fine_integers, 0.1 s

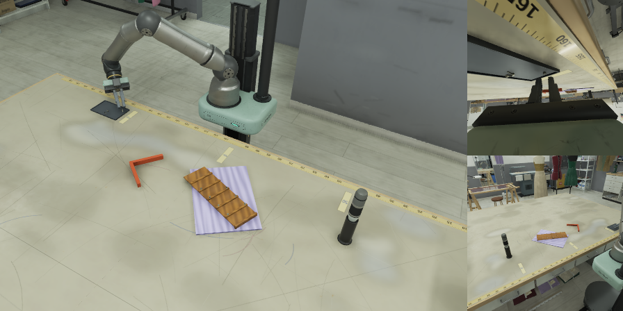R 329 -372 31, 49 59 -64, -76 64 1, 12. Base. Camera 1447 736 1030, -69 -33 -65, -47 88 5
32936,-37224,3076,-9687,20973,4673,1201,0,0,0

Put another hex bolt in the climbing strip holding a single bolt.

32878,-37141,2277,-9690,20980,4657,1201,2,7,0
